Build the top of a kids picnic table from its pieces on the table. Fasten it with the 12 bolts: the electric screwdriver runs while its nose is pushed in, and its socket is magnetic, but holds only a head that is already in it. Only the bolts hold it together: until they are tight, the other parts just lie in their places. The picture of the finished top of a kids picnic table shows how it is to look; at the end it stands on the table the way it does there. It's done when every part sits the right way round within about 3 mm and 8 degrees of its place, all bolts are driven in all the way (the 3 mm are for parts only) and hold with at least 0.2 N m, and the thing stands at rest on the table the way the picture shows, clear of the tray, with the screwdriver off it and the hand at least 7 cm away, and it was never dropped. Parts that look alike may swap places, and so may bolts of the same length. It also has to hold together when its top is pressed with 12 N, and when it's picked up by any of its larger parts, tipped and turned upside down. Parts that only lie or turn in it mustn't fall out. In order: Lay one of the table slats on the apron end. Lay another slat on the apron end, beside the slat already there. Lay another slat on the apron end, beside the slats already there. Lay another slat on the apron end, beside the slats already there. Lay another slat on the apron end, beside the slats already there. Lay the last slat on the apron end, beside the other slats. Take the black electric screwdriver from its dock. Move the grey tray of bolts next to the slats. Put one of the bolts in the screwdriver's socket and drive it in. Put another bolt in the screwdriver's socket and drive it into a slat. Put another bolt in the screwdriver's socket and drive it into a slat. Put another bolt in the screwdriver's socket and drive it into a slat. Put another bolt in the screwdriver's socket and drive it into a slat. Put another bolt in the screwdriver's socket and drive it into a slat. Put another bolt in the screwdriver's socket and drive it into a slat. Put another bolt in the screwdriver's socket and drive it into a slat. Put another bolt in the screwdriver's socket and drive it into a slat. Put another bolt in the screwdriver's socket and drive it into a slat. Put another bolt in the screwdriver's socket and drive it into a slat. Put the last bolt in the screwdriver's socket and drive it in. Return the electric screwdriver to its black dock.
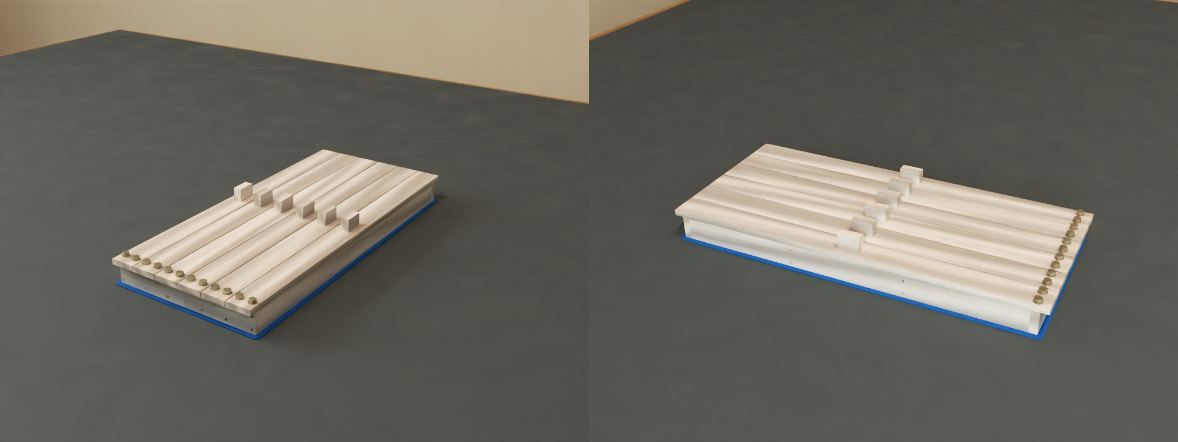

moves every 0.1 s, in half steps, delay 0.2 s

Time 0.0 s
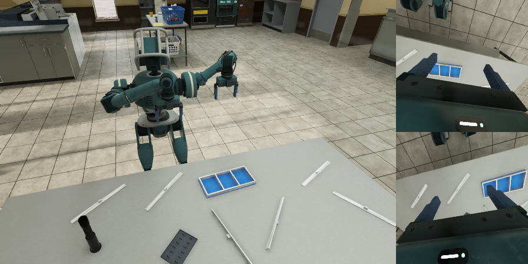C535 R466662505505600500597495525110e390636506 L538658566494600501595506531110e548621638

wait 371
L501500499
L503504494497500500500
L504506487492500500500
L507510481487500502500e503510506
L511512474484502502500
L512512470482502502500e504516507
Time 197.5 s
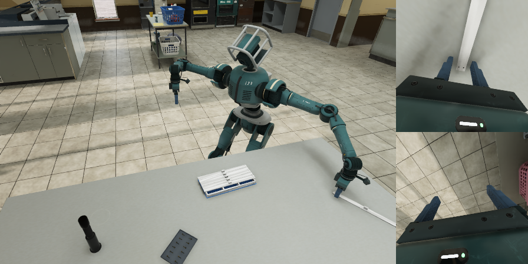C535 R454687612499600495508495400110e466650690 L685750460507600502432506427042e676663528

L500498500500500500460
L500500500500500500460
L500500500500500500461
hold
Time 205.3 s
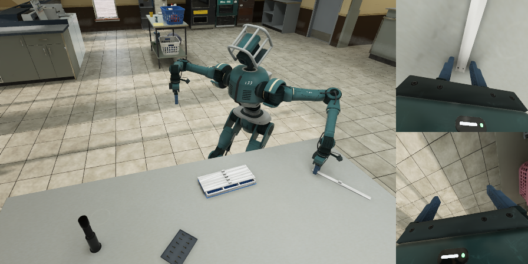C535 R454687612499600495508495400110e465650690 L674751504507600502432506427037e695655564

L500478500
L501472499500504500500
L504468496500510500500
L511470491500522500500
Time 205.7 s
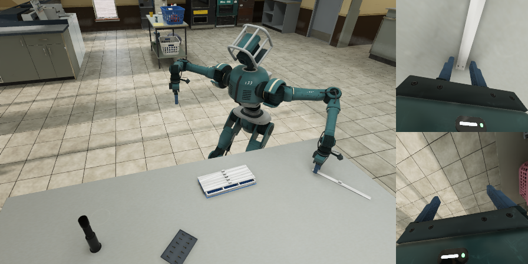C535 R454687612499600495508495400110e465650690 L674748504507600502432506427037e695654565

L519476483501536501500e500502500
L528484471500550500500
L532490464500564500500
L536492462501572499500e495510479
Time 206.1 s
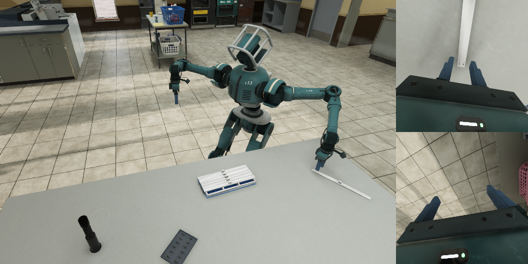C535 R454687612499600495508495400110e465650690 L676742502507600501421506438037e695652567

Re500496500 L539494462500574500500
L539494462500572500500e495514479
Re501492501 L539494462499572499500
L536494462500574500500e494520478
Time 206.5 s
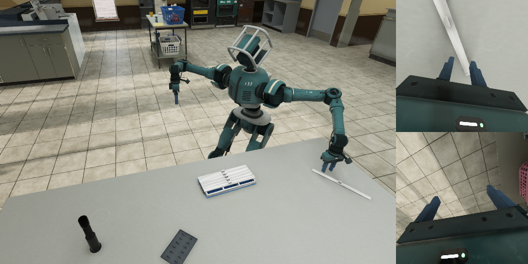C535 R454687612499600495508495400110e465651690 L684740494506600498402506483037e694654562

L539492462500574500500
L536496465500570500500
L533494468499562499500
L523496475499548499500
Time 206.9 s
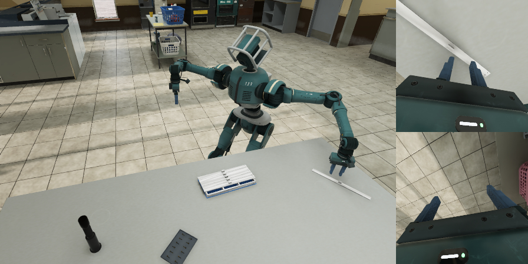C535 R454687612499600495508495400110e466651690 L692739487504600495407506536037e693657557

L515498484500532500500
L508498491500516500500
hold
hold
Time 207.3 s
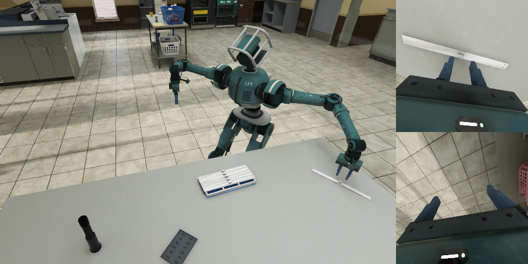C535 R454687612499600495508495400110e466651690 L697738481502600494425506566037e691658552

hold
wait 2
L500500500500502500500
hold
L500500500500500500500
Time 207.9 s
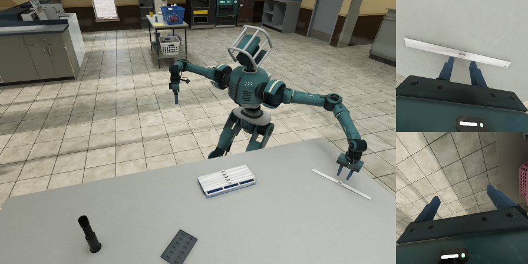C535 R454687612499600495508495400110e466651690 L697738481502600494427506568037e691658552

hold
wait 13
L500504500500500500497
L500510500
L501520499
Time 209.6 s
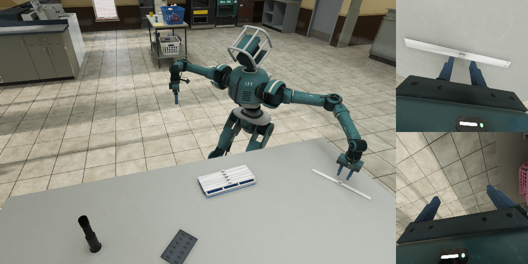C535 R454687612499600495508495400110e466651690 L697738481502600494427506568037e691658552

L501534499
L501540499
L501540501
L500532500
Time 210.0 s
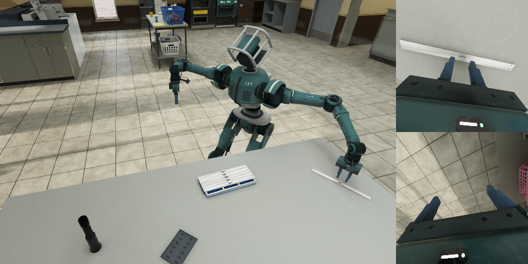C535 R454687612499600495508495400110e466651690 L697743481502600494427506568034e690659550

L500520500
L500510500
L500504500
hold
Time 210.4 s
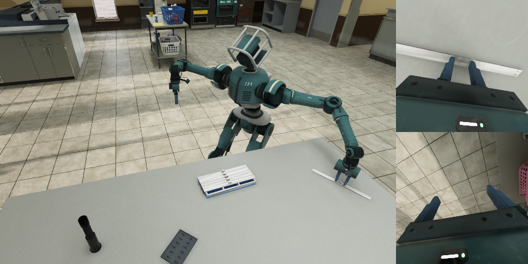C535 R454687612499600495508495400110e466651690 L698749481502600494427506568034e689660548

hold
L500500500500500500466
hold
hold
hold
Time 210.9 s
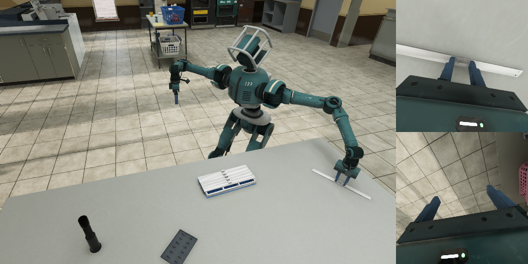C535 R454687612499600495508495400110e466651690 L697749481502600494427506568029e689660547

hold
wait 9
L500498500
L500492500
L500484500
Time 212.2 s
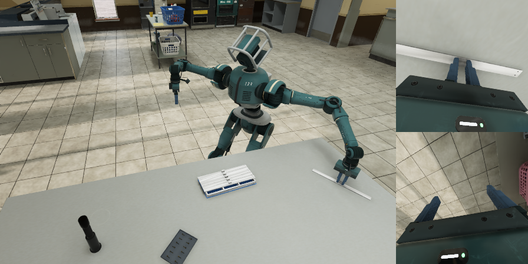C535 R454687612499600495508495400110e466651690 L697749481502600494427506568017e689660547

L500474500
L499466501500502500500
L496458502e508496518
L484458499500506500500
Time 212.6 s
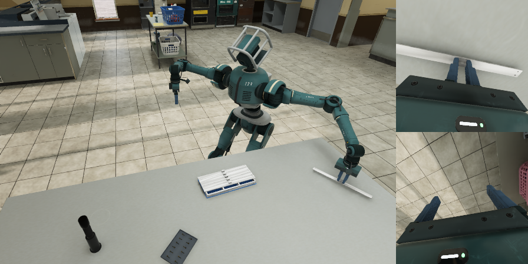C535 R454687612499600495508495400110e466651690 L697745481502600493427506568017e690659549

L465466497500514500500
L443478496500520500500
L422488495500528500500
L408496493500534500500
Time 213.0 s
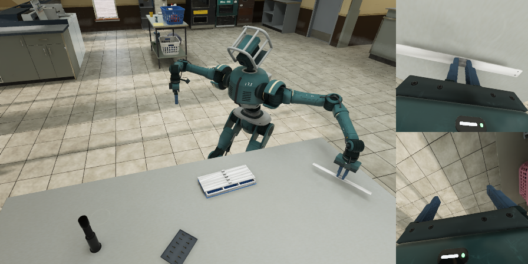C535 R454687612499600495508495400110e466651690 L692737481502600493432506573017e691658552

L402500493501538501500
L401500491501538501500e488508475
Re500498500 L399500493500536500500
L401500494500536500500e484508468
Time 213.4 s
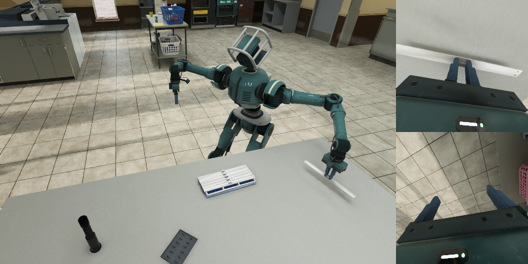C535 R454687612499600495508495400110e466651690 L673736479500600493453506588017e690657549

Re500492503 L399498493500538500500
L399500493501538501500e478516460
L399498493500536500500
L402500493500536500500
